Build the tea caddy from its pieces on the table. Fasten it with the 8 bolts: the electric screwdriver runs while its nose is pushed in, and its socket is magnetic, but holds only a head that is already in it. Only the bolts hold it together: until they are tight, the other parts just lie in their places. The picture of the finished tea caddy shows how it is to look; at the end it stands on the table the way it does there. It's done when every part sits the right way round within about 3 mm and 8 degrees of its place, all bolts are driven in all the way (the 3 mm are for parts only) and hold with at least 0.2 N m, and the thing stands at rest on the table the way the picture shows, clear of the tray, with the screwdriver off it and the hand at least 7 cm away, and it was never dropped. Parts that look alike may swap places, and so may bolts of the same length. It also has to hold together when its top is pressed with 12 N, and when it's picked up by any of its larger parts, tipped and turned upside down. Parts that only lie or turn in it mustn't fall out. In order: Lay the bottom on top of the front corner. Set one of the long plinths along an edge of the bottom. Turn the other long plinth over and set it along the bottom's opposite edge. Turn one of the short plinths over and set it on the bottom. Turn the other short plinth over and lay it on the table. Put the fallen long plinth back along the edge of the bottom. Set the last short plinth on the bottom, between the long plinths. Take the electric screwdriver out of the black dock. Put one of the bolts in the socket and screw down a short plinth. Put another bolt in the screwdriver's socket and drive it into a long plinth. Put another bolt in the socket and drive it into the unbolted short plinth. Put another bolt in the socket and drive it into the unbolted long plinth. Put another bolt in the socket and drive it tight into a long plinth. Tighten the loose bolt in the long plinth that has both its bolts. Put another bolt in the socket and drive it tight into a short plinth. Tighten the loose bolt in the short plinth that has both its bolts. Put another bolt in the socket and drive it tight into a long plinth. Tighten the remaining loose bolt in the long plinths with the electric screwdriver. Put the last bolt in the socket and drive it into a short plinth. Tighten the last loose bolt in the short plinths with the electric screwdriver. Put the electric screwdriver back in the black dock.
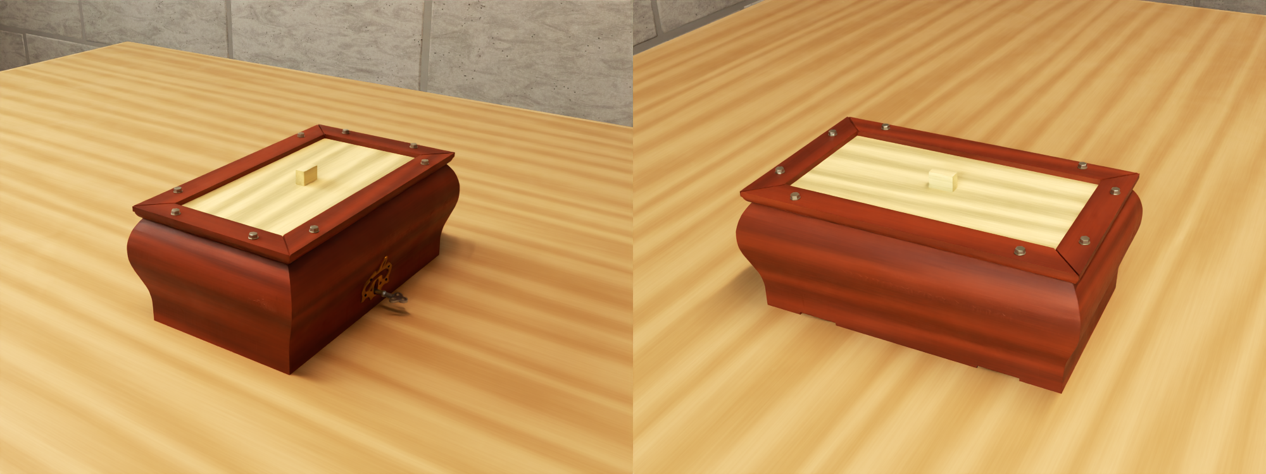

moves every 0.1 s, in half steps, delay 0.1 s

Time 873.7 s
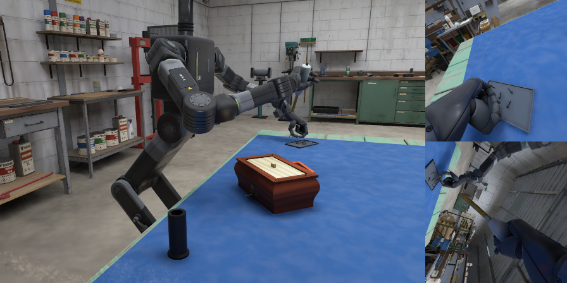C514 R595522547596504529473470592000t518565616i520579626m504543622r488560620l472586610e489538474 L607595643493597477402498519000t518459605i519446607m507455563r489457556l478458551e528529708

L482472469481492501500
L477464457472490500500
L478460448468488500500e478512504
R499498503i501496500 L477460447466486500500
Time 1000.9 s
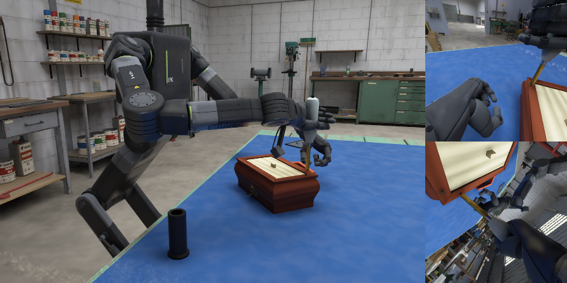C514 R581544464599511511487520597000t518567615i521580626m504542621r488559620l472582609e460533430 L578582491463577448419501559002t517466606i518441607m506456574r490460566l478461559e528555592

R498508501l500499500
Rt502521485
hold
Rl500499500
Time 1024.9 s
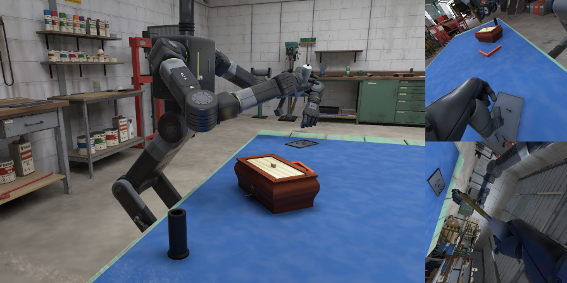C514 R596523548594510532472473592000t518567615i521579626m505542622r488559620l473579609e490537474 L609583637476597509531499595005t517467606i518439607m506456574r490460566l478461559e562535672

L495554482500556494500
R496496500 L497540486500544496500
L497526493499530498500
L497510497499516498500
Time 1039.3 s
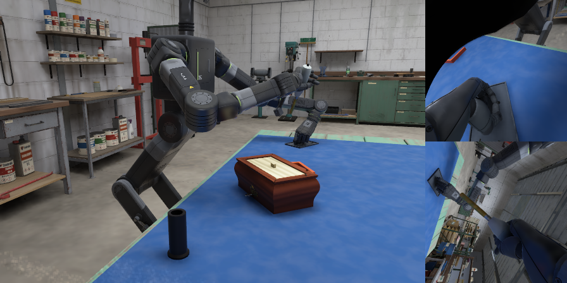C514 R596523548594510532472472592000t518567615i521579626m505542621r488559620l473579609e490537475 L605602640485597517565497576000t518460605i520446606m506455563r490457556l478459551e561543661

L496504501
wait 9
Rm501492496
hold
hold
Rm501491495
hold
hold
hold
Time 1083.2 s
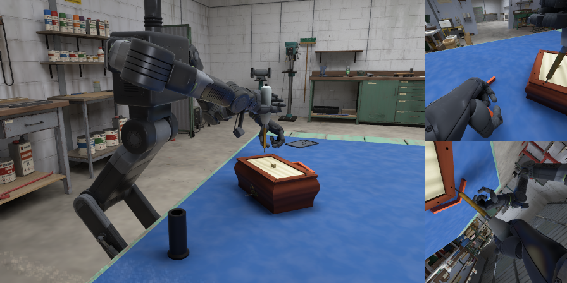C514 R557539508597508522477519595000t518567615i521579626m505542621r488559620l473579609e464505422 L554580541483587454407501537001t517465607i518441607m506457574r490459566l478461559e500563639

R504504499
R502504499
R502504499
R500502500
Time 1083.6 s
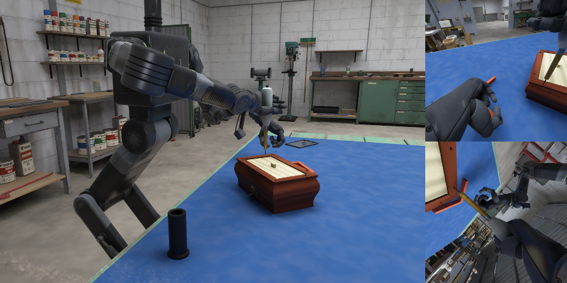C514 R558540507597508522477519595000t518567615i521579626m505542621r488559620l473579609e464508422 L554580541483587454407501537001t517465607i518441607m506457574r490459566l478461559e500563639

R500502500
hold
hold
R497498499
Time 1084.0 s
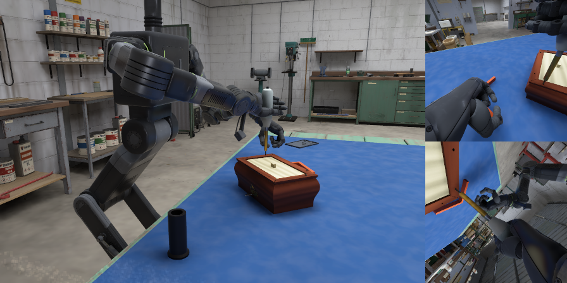C514 R558541507597508522477519595000t518567615i521579626m505542621r488559620l473579609e464509423 L554580541483587454407501537001t517465607i518441607m506457574r490459566l478461559e500563639

hold
hold
R500498500
hold
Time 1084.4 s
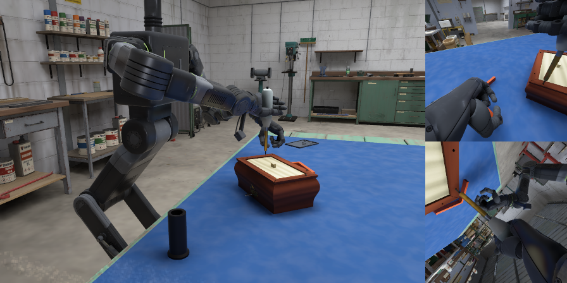C514 R558541507597508522477519595000t518567615i521579626m505542621r488559620l473579609e464509422 L554580541483587454407501537001t517465607i518441607m506457574r490459566l478461559e500563639

hold
hold
R498498501
hold
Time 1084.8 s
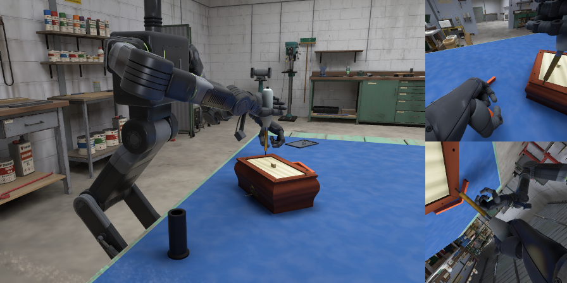C514 R558541507597508522477519595000t518567615i521579626m505542621r488559620l473579609e464509422 L554580541483587454407501537001t517465607i518441607m506457574r490459566l478461559e500563639

hold
hold
hold
hold
hold
hold
hold
hold
hold
Re487534501
Rt503521485e487534501
Re487534501
Re487534501
Re487534501
Re487534501
Re487534501
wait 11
Rt502521485
hold
hold
hold
hold
Ri501495500
hold
hold
hold
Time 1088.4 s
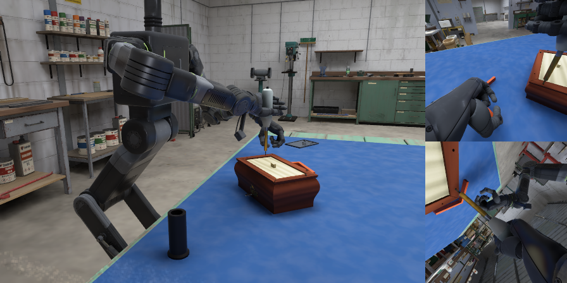C514 R558541507597508522477519595000t518567615i521579626m505542621r488559620l473579609e464509423 L554580541483587454407501537001t517465607i518441607m506457574r490459566l478461559e500563639

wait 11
R498496501
R500494500
R500492500
Ri500495500
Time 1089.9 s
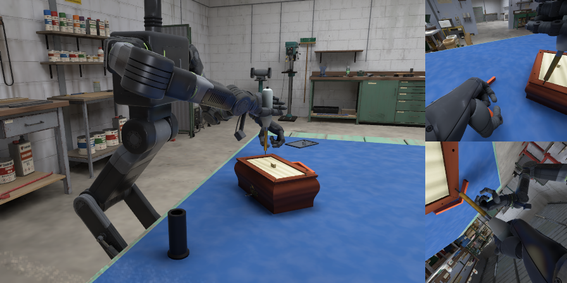C514 R558541507597508522477519595000t518567615i521579626m505542621r488559620l473579609e464508423 L554580541483587454407501537001t517465607i518441607m506457574r490459566l478461559e500563639

R498496501
R498498501
R498500501
hold
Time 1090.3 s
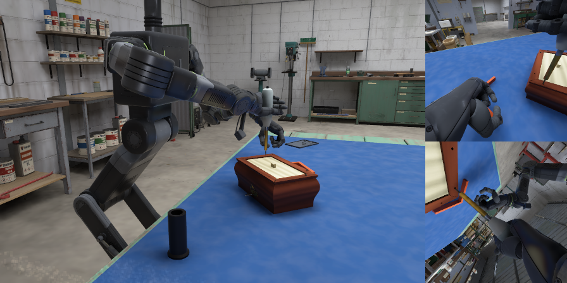C514 R558541508597508522477519595000t518567615i521579626m505542621r488559620l473579609e464508423 L554580541483587454407501537001t517465607i518441607m506457574r490459566l478461559e500563639

R497500499
hold
hold
R499498498
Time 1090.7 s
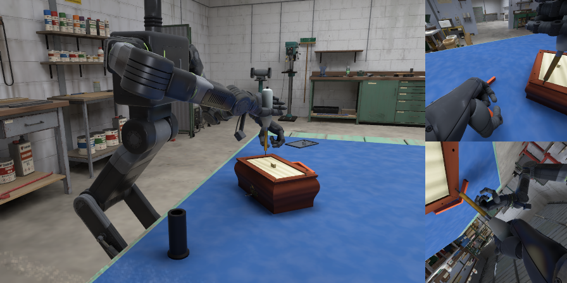C514 R558541507597508522477519595000t518567615i521579626m505542621r488559620l473579609e464509422 L554580541483587454407501537001t517465607i518441607m506457574r490459566l478461559e500563639

hold
R502498499
hold
R501498502
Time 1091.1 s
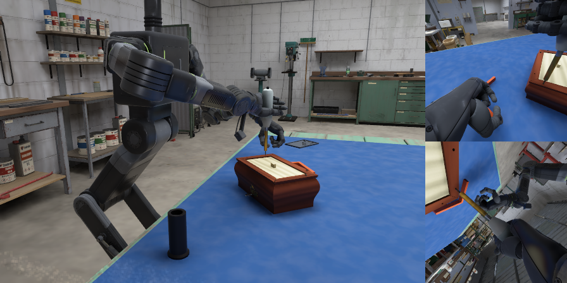C514 R558541507597508522477518595000t518567615i521579626m505542621r488559620l473579609e464510423 L554580541483587454407501537001t517465607i518441607m506457574r490459566l478461559e500563639

R499498503
R496498501
hold
R496498500
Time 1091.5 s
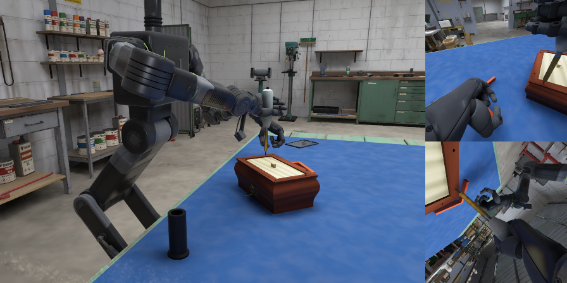C514 R558541508597508522477519595000t518567615i521579626m505542621r488559620l473579609e464509423 L554580541483587454407501537001t517465607i518441607m506457574r490459566l478461559e500563639

R497498499
hold
R499500496
R499498498
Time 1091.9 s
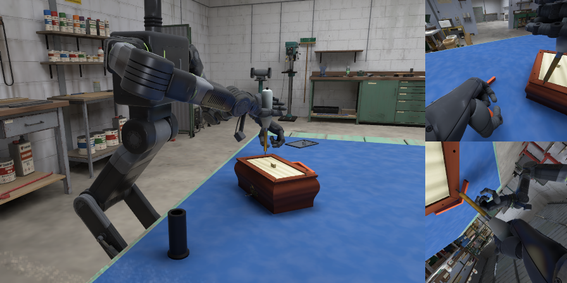C514 R558541507597508522477519595000t518567615i521579626m505542621r488559620l473579609e463510423 L554580541483587454407501537001t517465607i518441607m506457574r490459566l478461559e500563639

R500498500
R501498502
R500500500
Ri499495500
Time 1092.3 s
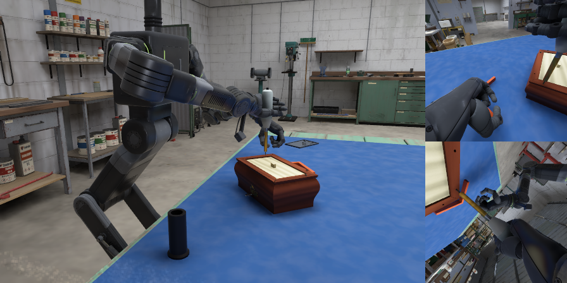C514 R558542508597508522477519595000t518567615i521579626m505542621r488559620l473579609e464510423 L554580541483587454407501537001t517465607i518441607m506457574r490459566l478461559e500563639

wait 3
Re487530501
Re487530501
Ri501495500e487530501
Re487530501
Re487530501
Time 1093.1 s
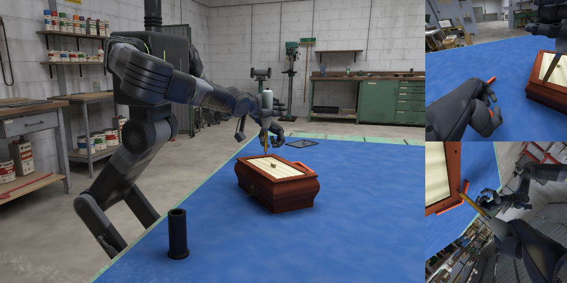C514 R558542507597508522477519595000t518567615i521579626m505542621r488559620l473579609e463511423 L554580541483587454407501537001t517465607i518441607m506457574r490459566l478461559e500563639

Re487530501
Re487530501
Re487530501
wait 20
Rt501520486
hold
hold
hold
hold
hold
hold
hold
hold
hold
hold
R497498499
R497502497
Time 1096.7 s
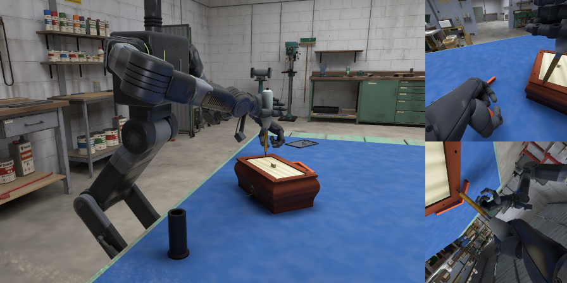C514 R558542507597508522477519595000t518567615i521579626m505542621r488559620l473579609e463511423 L554580541483587454407501537001t517465607i518441607m506457574r490459566l478461559e500563639

R497504497
R499504498
hold
R500500500
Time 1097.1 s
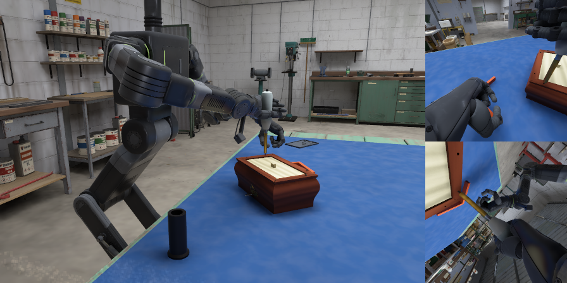C514 R558543507597508522477519595000t518567615i521579626m505542621r488559620l473579609e462513423 L554580541483587454407501537001t517465607i518441607m506457574r490459566l478461559e500563639

hold
R500500500
hold
hold
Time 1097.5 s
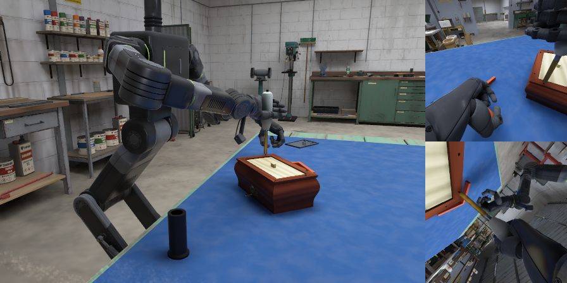C514 R558543507597508522477519595000t518567615i521579626m505542621r488559620l473579609e462514423 L554580541483587454407501537001t517465607i518441607m506457574r490459566l478461559e500563639

R498498501
R496498501
Rt502521485
R497498499
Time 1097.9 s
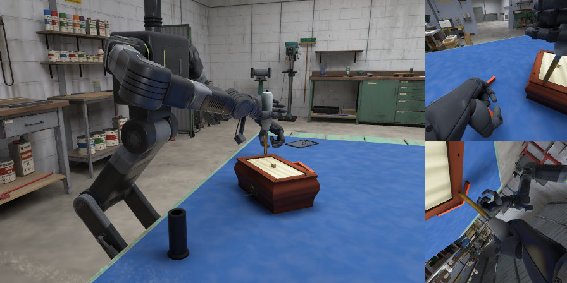C514 R558543507597508522477519595000t518567615i521579626m505542621r488559620l473579609e462513423 L554580541483587454407501537001t517465607i518441607m506457574r490459566l478461559e500563639

R497498497
hold
R499498498
R501498497
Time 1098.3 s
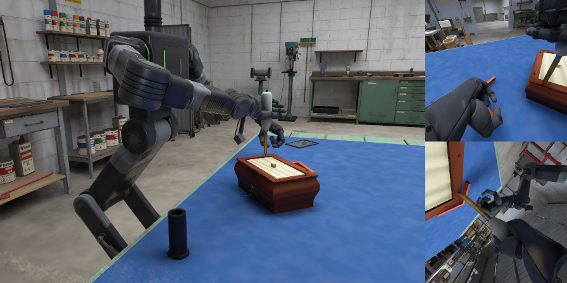C514 R558543507597508522477519595000t518567615i521579626m505542621r488559620l473579609e462514423 L554580541483587454407501537001t517465607i518441607m506457574r490459566l478461559e500563639

R502498499
R502498499
R501498502
hold
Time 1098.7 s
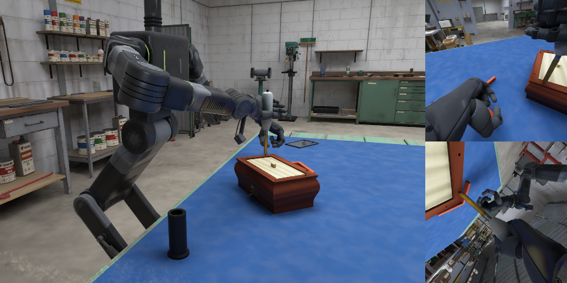C514 R558543507597508522477518595000t518567615i521579626m505542621r488559620l473579609e462515423 L554580541483587454407501537001t517465607i518441607m506457574r490459566l478461559e500563639

R499496503
R496496501
hold
R497498499
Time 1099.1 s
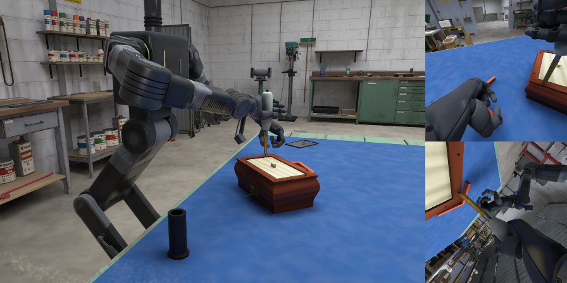C514 R558543507597508522477519595000t518567615i521579626m505542621r488559620l473579609e462513423 L554580541483587454407501537001t517465607i518441607m506457574r490459566l478461559e500563639

R499498498
hold
hold
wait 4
Ri499495500e492518501
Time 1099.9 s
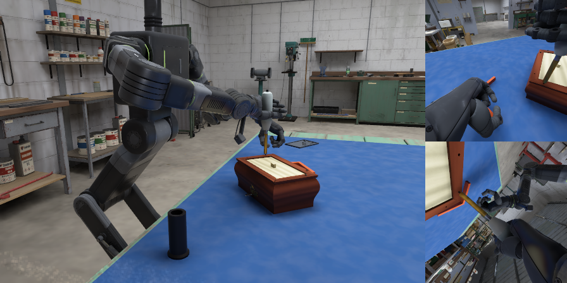C514 R558543507597508522477519595000t518567615i521579626m505542621r488559620l473579609e462514423 L554580541483587454407501537001t517465607i518441607m506457574r490459566l478461559e500563639

hold
hold
hold
Ri501495500
